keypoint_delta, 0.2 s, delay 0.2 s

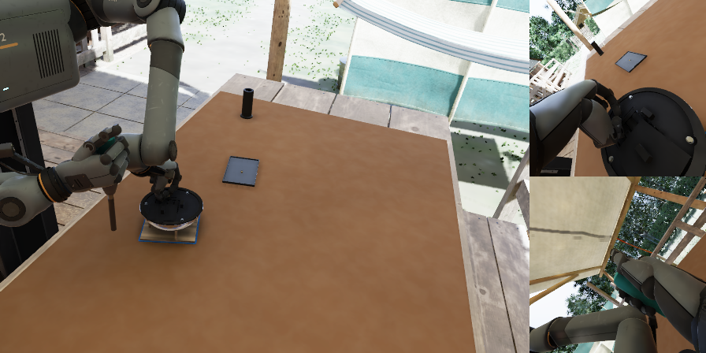R -219 394 703, 44 -32 84, 84 -17 -51, 0, tips 69 94 78, 24 36 85, 6 25 70, -12 22 63. L -179 654 874, 6 100 6, -27 7 -96, 0, tips 17 -38 107, 24 -53 108, 6 -44 67, -13 -42 59. Base. Camera 1478, 6 55 83, 99 -10 0

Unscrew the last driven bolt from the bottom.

R500499500500501501500501501t497501501i500499494m500501495r500502494 L502500497501500501490500503t501496499i500503498m500500500r500500501 B500500500
